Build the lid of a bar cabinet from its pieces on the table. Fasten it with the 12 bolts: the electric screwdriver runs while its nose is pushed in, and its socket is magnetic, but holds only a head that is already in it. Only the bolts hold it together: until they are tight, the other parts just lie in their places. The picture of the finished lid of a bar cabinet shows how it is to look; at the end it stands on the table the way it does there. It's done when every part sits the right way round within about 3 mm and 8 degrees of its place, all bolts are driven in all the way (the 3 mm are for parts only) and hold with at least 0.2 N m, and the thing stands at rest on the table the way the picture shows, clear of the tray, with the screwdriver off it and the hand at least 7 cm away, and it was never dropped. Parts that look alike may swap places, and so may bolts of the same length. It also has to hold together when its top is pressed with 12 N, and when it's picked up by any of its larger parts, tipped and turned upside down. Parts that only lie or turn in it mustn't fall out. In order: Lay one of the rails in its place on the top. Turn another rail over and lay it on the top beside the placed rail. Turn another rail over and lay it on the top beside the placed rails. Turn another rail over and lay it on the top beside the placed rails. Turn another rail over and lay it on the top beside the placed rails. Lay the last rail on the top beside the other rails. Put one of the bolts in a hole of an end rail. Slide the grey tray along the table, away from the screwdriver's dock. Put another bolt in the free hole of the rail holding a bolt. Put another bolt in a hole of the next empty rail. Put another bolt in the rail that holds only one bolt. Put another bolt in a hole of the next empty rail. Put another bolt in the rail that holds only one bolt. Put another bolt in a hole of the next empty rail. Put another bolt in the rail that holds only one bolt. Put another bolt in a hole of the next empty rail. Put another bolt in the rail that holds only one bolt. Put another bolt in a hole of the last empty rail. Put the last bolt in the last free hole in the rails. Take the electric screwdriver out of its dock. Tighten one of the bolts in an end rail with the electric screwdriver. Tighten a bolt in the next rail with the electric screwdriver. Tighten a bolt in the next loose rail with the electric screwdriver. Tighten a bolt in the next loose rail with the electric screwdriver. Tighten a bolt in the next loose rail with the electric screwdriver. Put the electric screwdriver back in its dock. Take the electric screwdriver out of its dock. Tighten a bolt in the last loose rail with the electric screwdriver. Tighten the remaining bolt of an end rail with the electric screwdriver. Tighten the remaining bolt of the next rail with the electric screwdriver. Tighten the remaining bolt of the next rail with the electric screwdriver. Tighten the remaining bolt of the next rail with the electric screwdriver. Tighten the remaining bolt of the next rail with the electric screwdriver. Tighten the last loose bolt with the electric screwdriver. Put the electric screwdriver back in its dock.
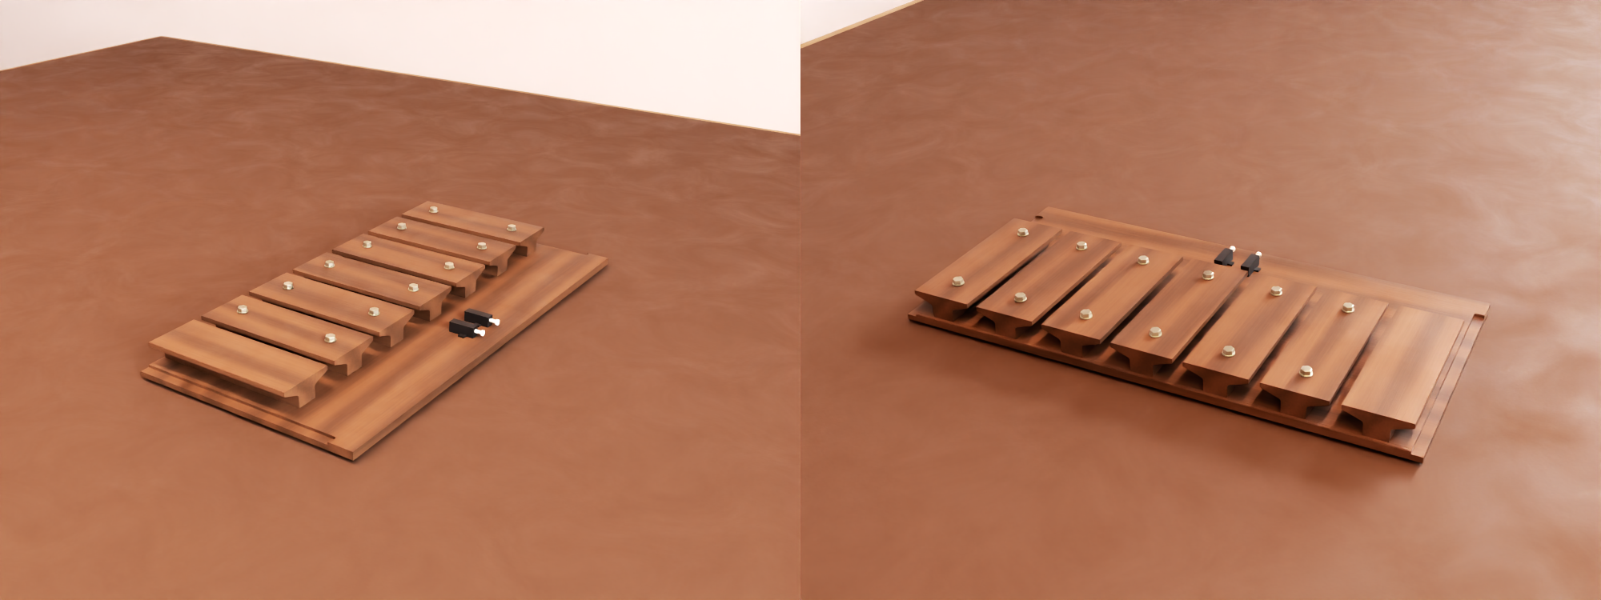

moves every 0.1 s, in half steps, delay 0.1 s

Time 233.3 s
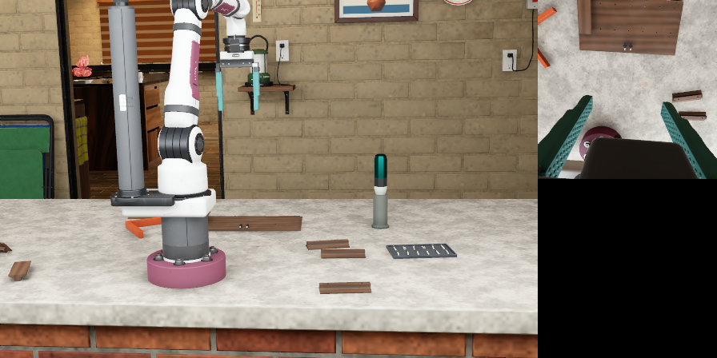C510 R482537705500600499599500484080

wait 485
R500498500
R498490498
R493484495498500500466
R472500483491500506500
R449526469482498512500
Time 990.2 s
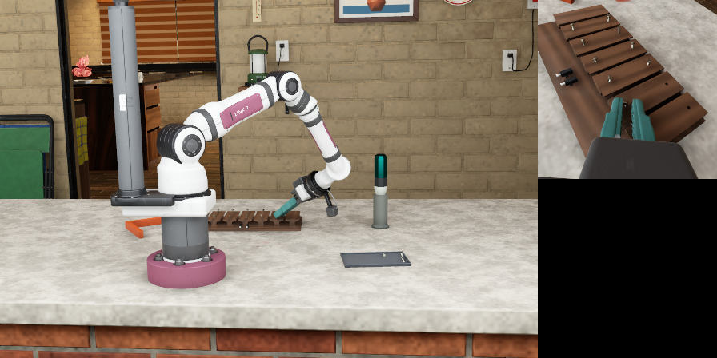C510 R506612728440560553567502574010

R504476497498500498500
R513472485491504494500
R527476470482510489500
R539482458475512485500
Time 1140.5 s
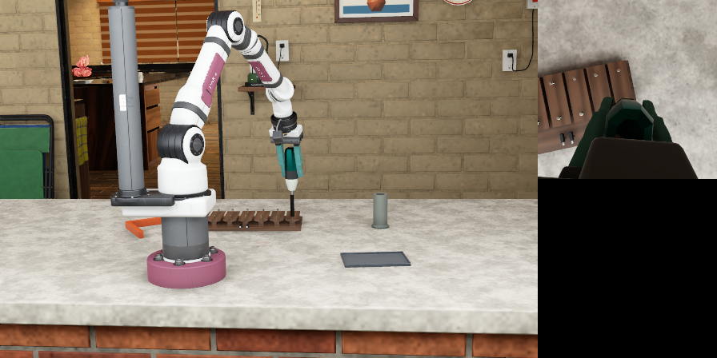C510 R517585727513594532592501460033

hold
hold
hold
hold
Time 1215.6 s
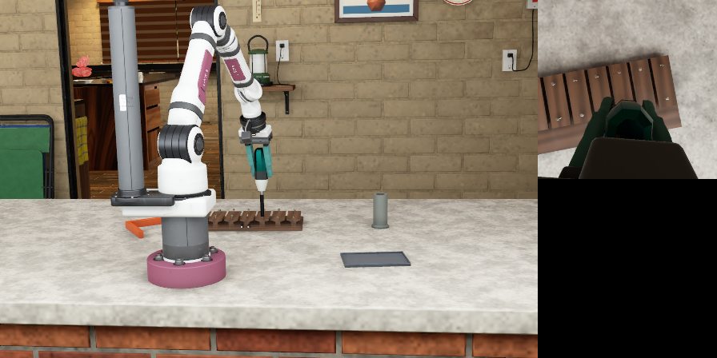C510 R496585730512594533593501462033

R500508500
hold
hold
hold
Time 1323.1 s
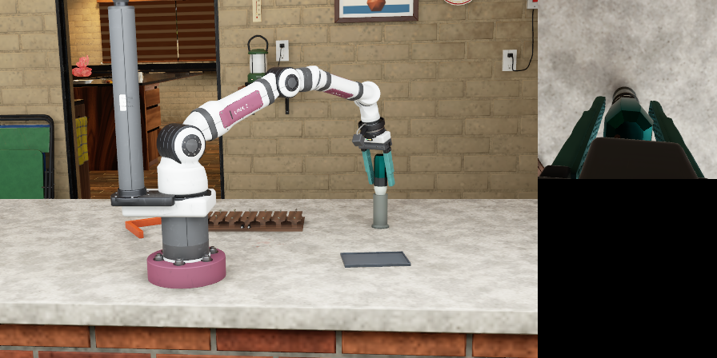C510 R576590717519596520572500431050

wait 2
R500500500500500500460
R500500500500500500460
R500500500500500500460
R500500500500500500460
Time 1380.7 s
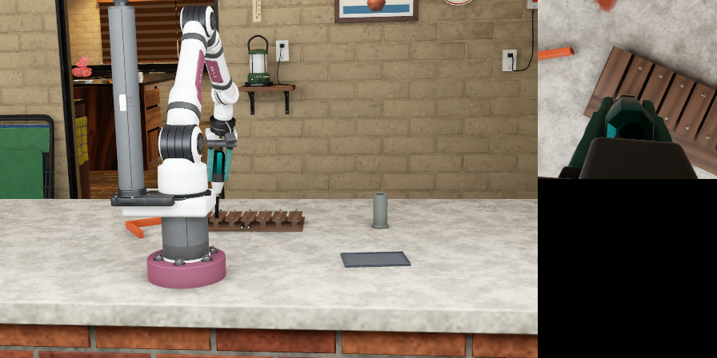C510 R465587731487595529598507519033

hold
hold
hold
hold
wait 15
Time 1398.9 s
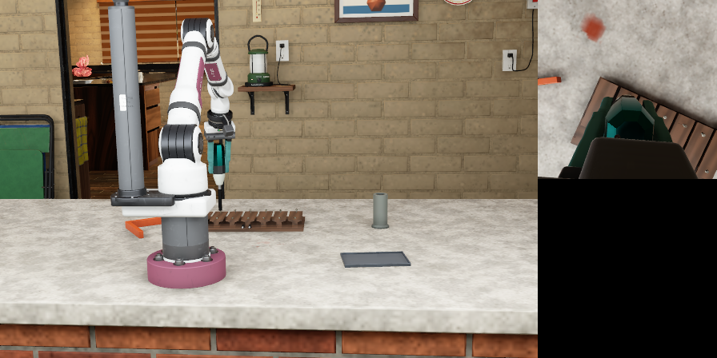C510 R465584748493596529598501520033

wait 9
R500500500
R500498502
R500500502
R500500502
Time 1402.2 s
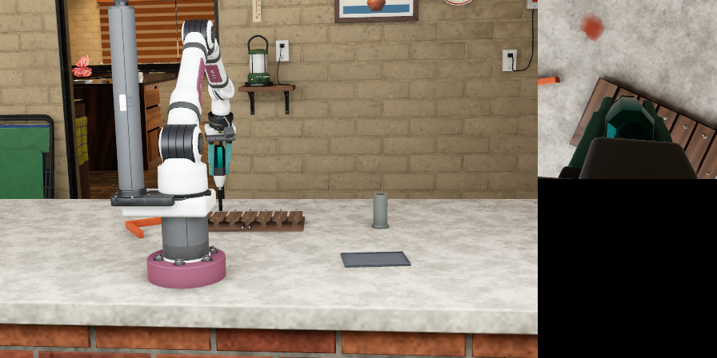C510 R465585748493596528598501520033

hold
hold
hold
hold
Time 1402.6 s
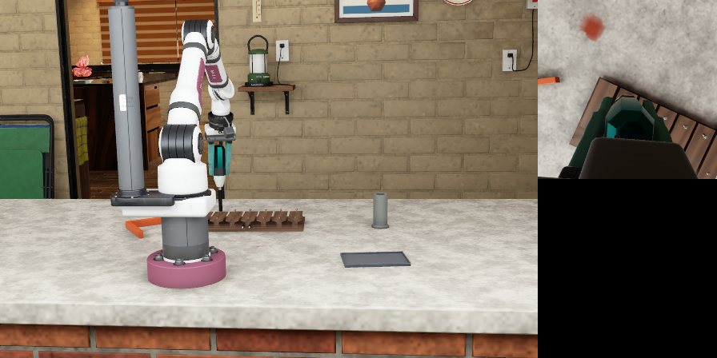C510 R465585748493596528598501520033

hold
hold
hold
hold
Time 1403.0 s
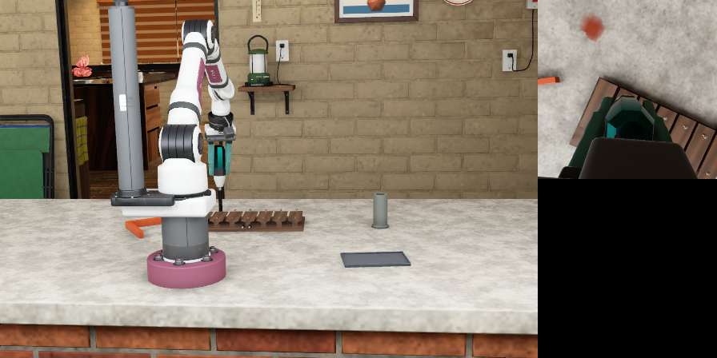C510 R465586748493596528598501520033

hold
hold
hold
hold
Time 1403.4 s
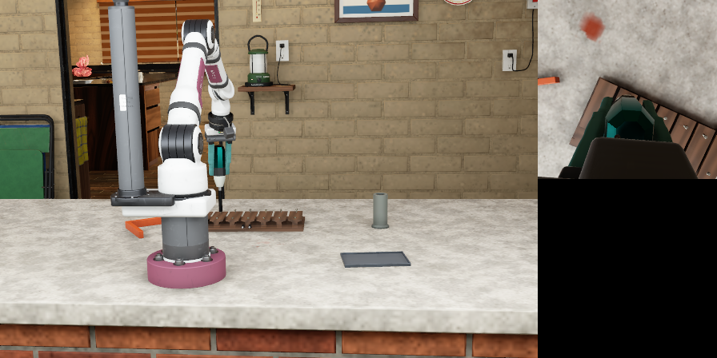C510 R465586748493596528598501520033

hold
R500506500
R500508500
hold
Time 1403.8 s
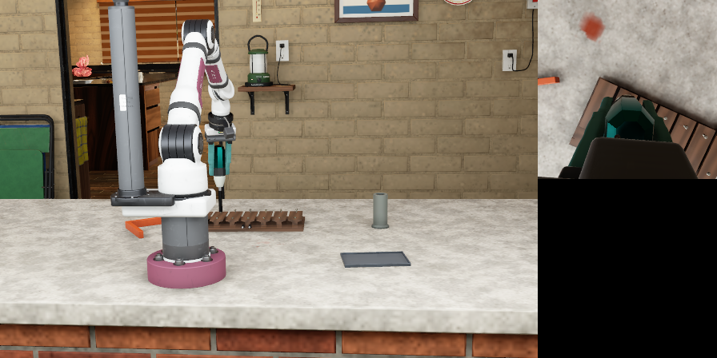C510 R465586748493596528598501520033

hold
R502506498500500502500
hold
R502508500500500502500
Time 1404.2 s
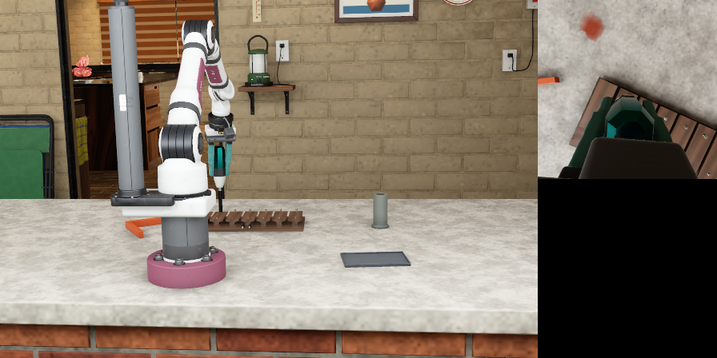C510 R465586748492595529598502520033

R502508500500500502500
R504508497503500504500
hold
R504508497
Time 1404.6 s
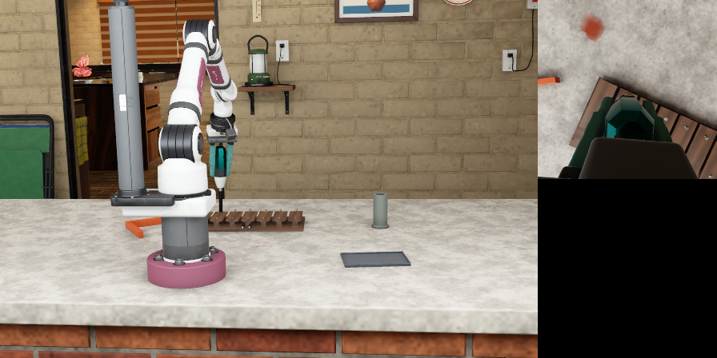C510 R466586748490595530598504521033

R504508499500500502500
R504508499
R502510498500500502500
R502510498
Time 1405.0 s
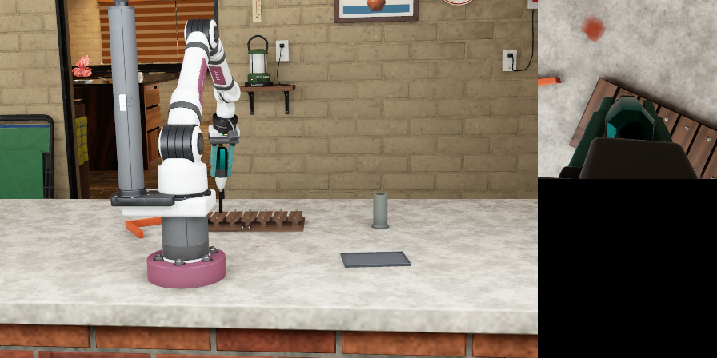C510 R466587748488594531598505521033

hold
hold
R500512498
hold
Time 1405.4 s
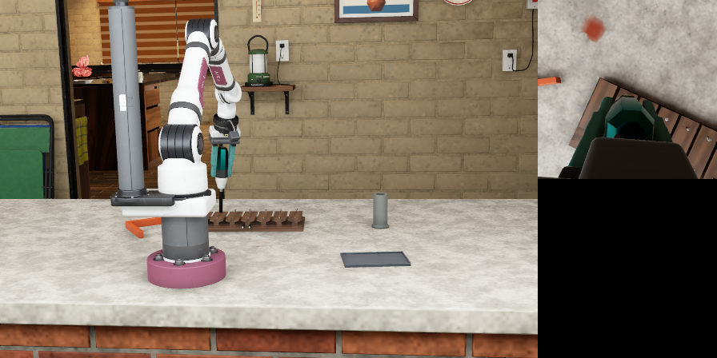C510 R467587748488594531598506521033

hold
hold
R500512498
R500514498
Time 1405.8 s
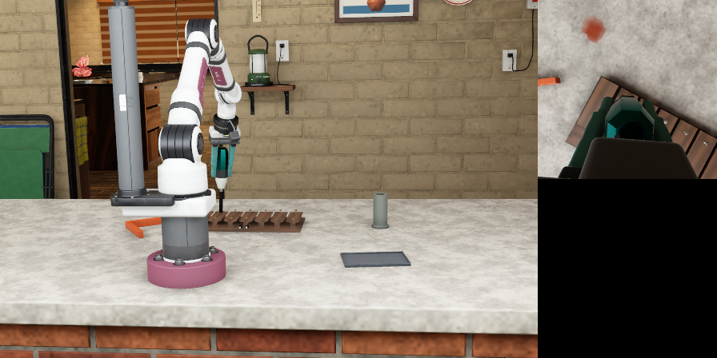C510 R467587748488594532597505522033

hold
R499514496
hold
hold
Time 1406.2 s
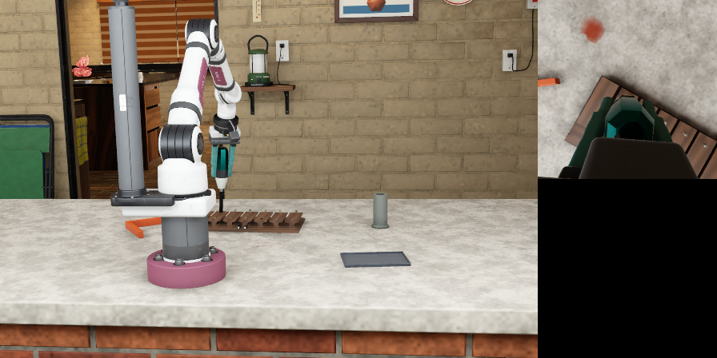C510 R467587748488594532598505521033

hold
hold
hold
hold
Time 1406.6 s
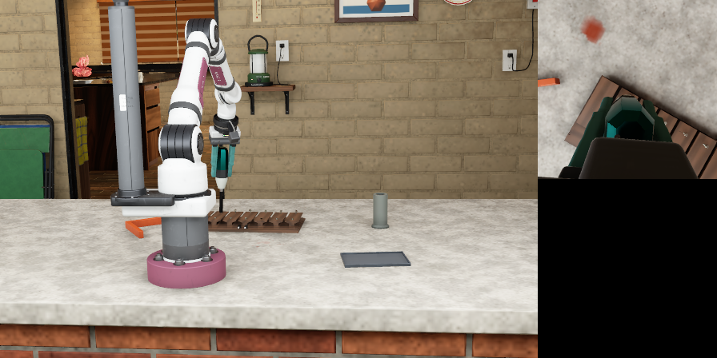C510 R467587748488594532598505521033

hold
hold
hold
hold
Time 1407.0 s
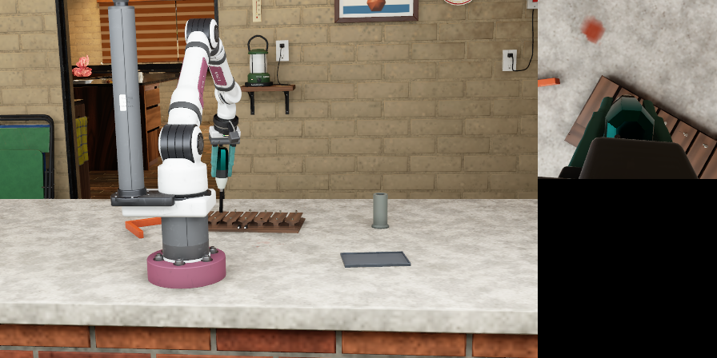C510 R467587748488594532598505521033

hold
hold
hold
hold
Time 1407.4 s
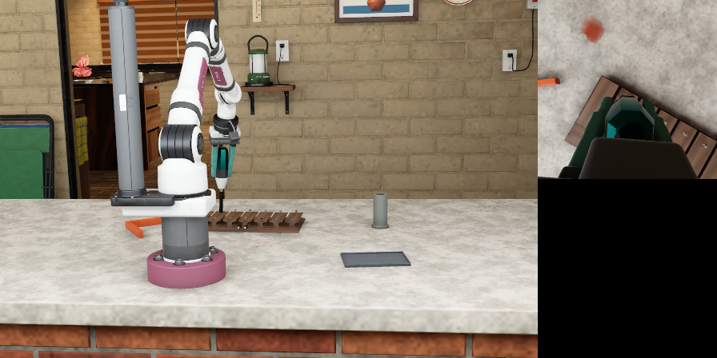C510 R467587748488594532598505521033

hold
R501510496
R502504498
R502498498
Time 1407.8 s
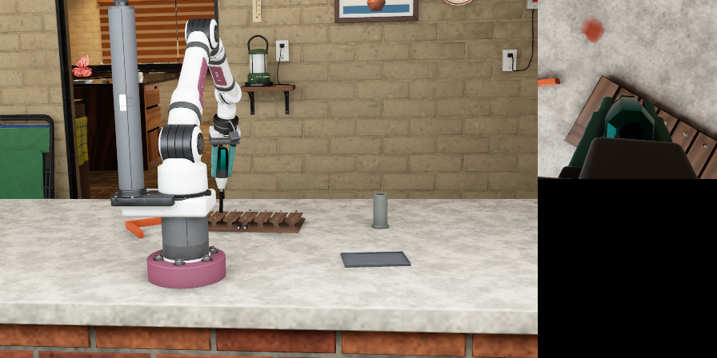C510 R467587748488594532598506521033

R499498496498500498500
R499500496
hold
hold
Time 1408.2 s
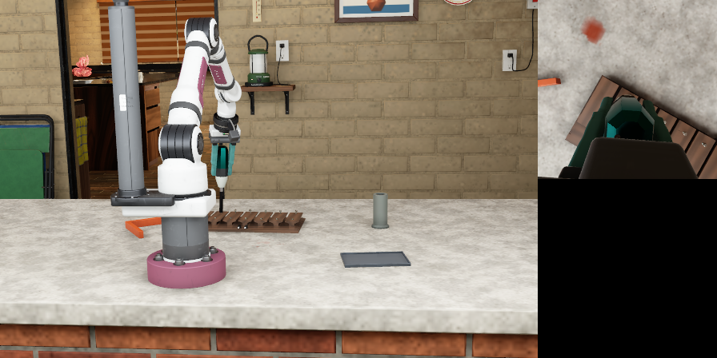C510 R467586748488594532598505521033

hold
hold
hold
hold
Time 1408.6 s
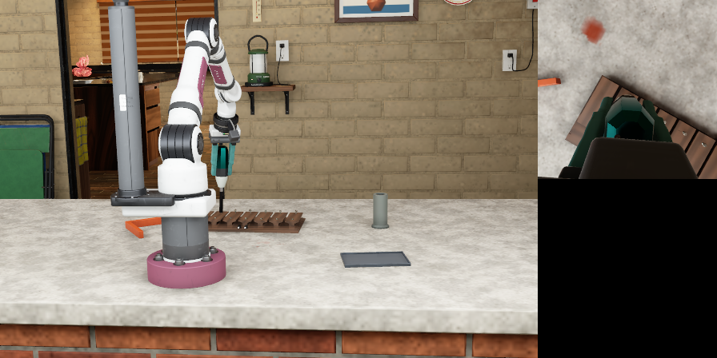C510 R467586748488594532598505521033

hold
hold
hold
hold
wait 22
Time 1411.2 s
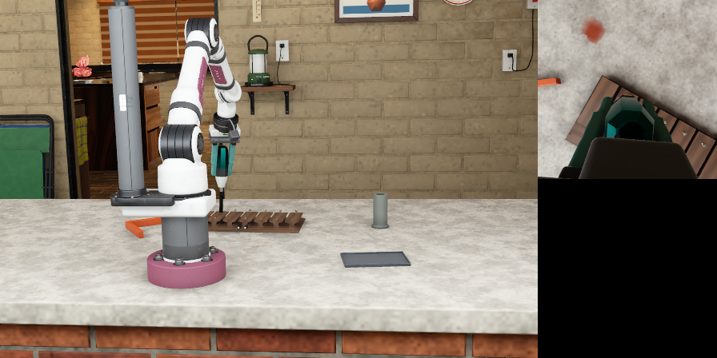C510 R467586748488594532598505521033

hold
hold
hold
hold
hold
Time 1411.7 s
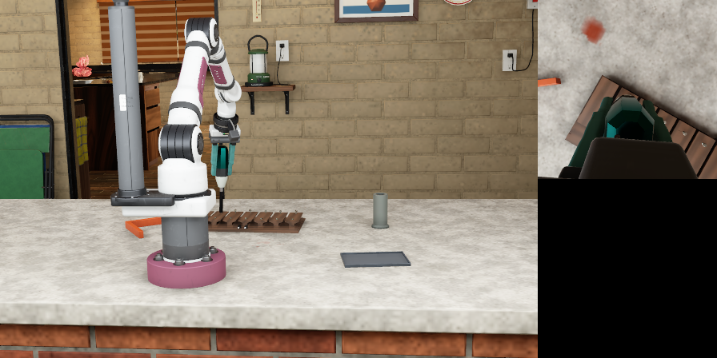C510 R467586748488594532598505521033

hold
hold
hold
hold
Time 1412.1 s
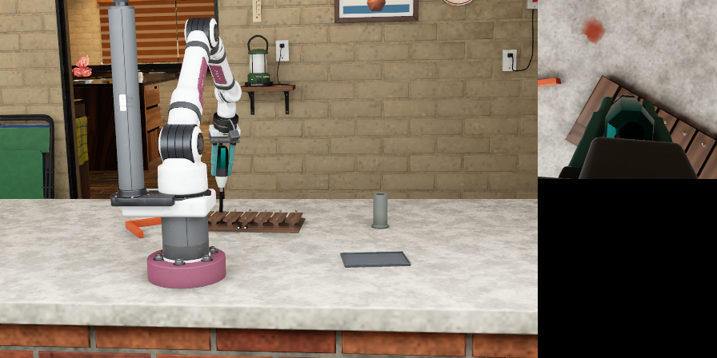C510 R467586748488594532598505521033

hold
hold
hold
hold
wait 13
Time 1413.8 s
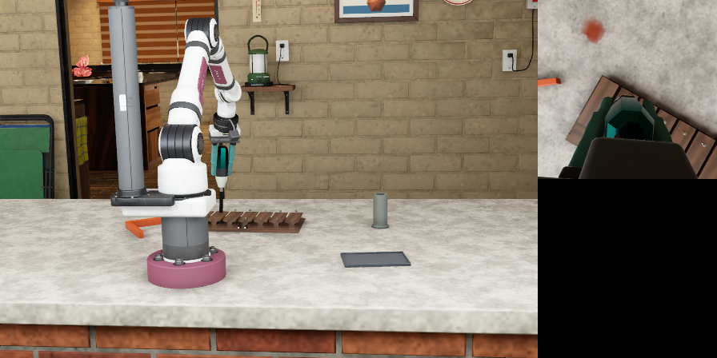C510 R467586748488594532598505521033

hold
hold
hold
hold
hold
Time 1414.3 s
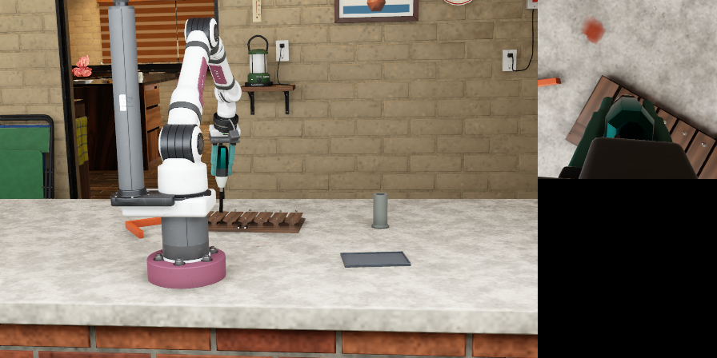C510 R467586748488594532598505521033

hold
hold
hold
hold
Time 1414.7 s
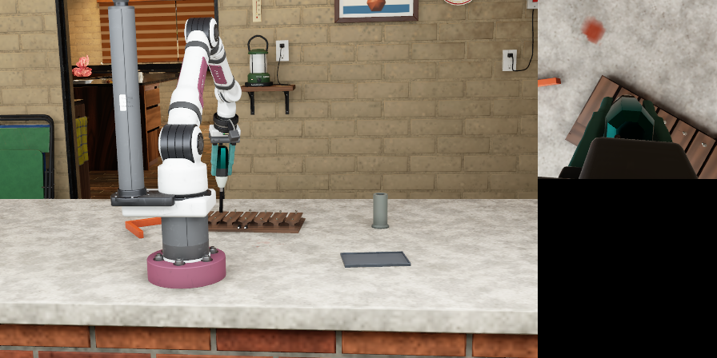C510 R467586748488594532598505521033

hold
hold
hold
R500506498498502500500
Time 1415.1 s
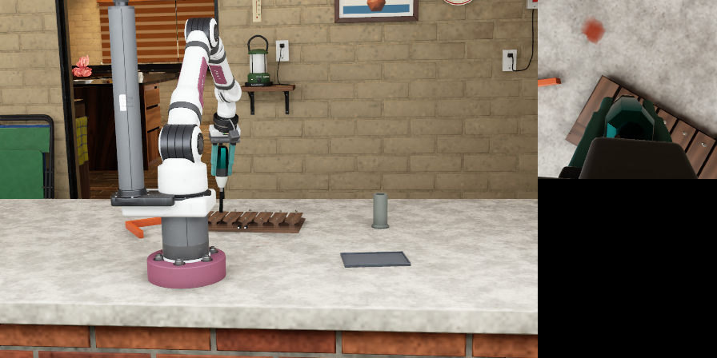C510 R467586748488594532598505521033

R499508496498504500500
R501504496
R504500497496500503500
R509502496497502507500
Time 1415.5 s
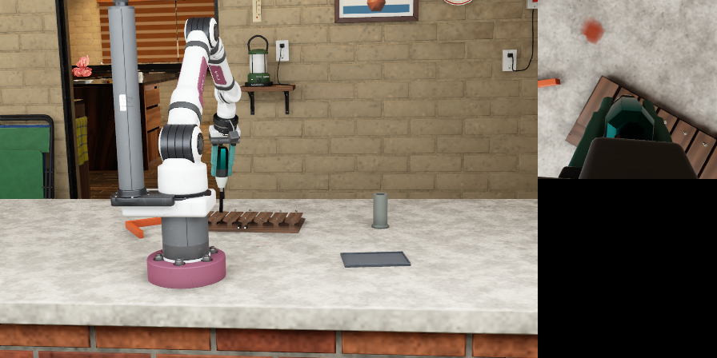C510 R467586748487594533598506520033

R515504495498500511500
R520504496497500515500
R520504496497500515500
R522506496499500515500
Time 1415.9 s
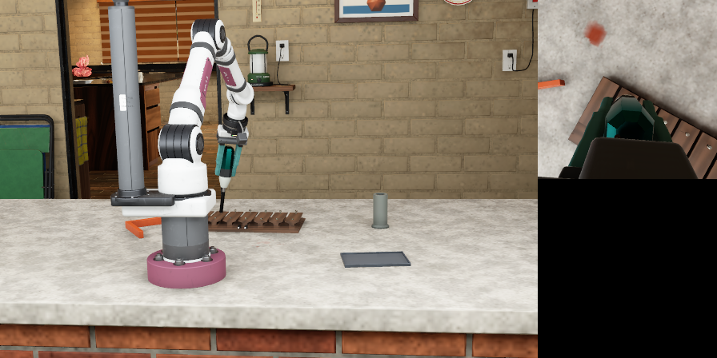C510 R470586747477591533596517520033

R522506496499500516500
R522508496499500515500
R520508496499500515500
R520506496499500515500
